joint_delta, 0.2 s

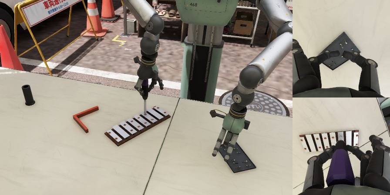R joints 107 25 -127 100 -65 13 14, 504 -185 154, -10 -10 -99, -84 54 3, 21, tips 0 -21 144, 23 77 145, 0 18 145, -23 78 145. L joints 74 25 -90 59 -75 -6 109, 621 196 49, -2 -6 -100, -97 24 0, 6, tips 0 12 128, 23 -103 129, 0 -11 131, -23 -101 131. Torso joints 772. Base. Camera 1496 111 808, -80 -24 -56, -29 96 1

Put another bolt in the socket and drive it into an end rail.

R499500500502500498502485t500524489i500500500m500465480 L500500500500500500500501t500500500i500500500m500501500r500498498
